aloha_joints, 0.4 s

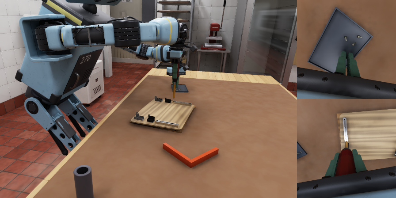R joints 125 9 -92 74 95 -90 65, 562 -11 163, 0 0 -100, -1 -100 0, 30. L joints 82 43 -55 93 64 -98 -17, 539 286 18, 0 0 -100, -84 -55 0, 6. Torso joints 367. Base. Camera 662 -1072 426, -20 92 -35, 98 22 2
[1.440, 0.755, -0.956, 1.630, 1.120, -1.716, -0.295, 0.05, 2.187, 0.159, -1.613, 1.291, 1.666, -1.570, 1.138, 0.28, 0.367, 0.000, 0.000, 0.000]

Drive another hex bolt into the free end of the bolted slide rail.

[1.436, 0.753, -0.959, 1.622, 1.116, -1.707, -0.301, 0.06, 2.188, 0.158, -1.613, 1.289, 1.667, -1.572, 1.137, 0.00, 0.367, 0.000, 0.000, 0.000]
